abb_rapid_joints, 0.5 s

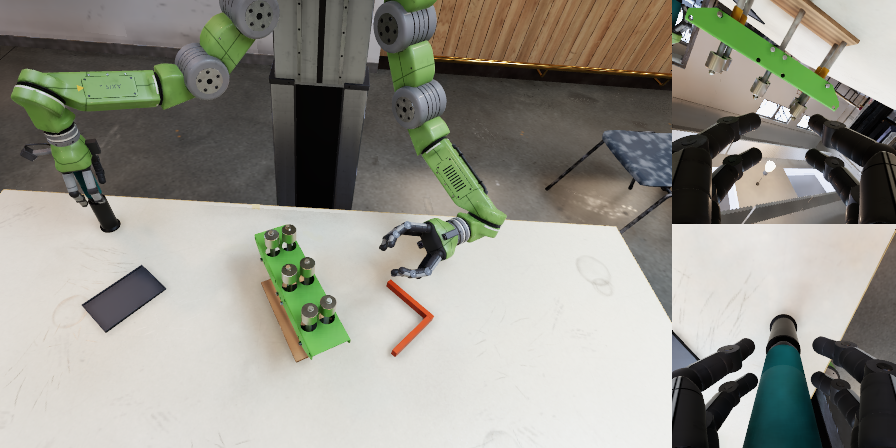R joints 57 -19 53 67 135 127 -122, 287 -513 887, 0 0 -100, -94 -34 0, 51, tips 18 -34 147, 18 34 146, -18 34 147, -18 -34 146. L joints 39 -9 27 47 128 -122 -133, 458 184 917, 50 -87 0, 75 43 -50, 42, tips 18 29 147, 18 -29 147, -18 -29 146, -18 29 147. Torso joints 807. Base. Camera 970 25 1591, -66 4 -75, -2 100 7
T_ROB_R: MoveAbsJ [56.9,-18.6,52.8,67.0,135.2,126.7,-121.8], vmax, fine, tool0;
T_ROB_R: g_MoveTo 51.4;
T_ROB_R: Set_thumb [18.4,-33.6,146.8];
T_ROB_R: Set_index [18.4,33.9,146.5];
T_ROB_R: Set_middle [-18.4,33.8,146.5];
T_ROB_R: Set_ring [-18.4,-34.0,146.4];
T_ROB_L: MoveAbsJ [39.2,-8.6,27.2,46.7,128.0,-121.8,-133.1], vmax, fine, tool0;
T_ROB_L: g_MoveTo 42.1;
T_ROB_L: Set_thumb [18.4,29.1,146.6];
T_ROB_L: Set_index [18.4,-29.0,146.6];
T_ROB_L: Set_middle [-18.4,-28.9,146.4];
T_ROB_L: Set_ring [-18.4,29.2,146.5];
Set_torso [806.7];
Set_base [0.0,0.0,0.0];

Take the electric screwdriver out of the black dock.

T_ROB_R: MoveAbsJ [56.8,-17.5,50.5,66.5,136.8,124.1,-120.1], vmax, fine, tool0;
T_ROB_R: g_MoveTo 51.9;
T_ROB_R: Set_thumb [18.4,-33.8,146.9];
T_ROB_R: Set_index [18.4,34.2,146.5];
T_ROB_R: Set_middle [-18.4,34.4,146.6];
T_ROB_R: Set_ring [-18.4,-34.5,146.7];
T_ROB_L: MoveAbsJ [39.1,-8.7,27.2,46.8,127.9,-121.6,-133.2], vmax, fine, tool0;
T_ROB_L: g_MoveTo 41.6;
T_ROB_L: Set_thumb [18.4,28.2,146.9];
T_ROB_L: Set_index [18.4,-28.6,146.7];
T_ROB_L: Set_middle [-18.4,-29.5,146.3];
T_ROB_L: Set_ring [-18.4,29.9,146.6];
Set_base [0.2,0.0,0.0];
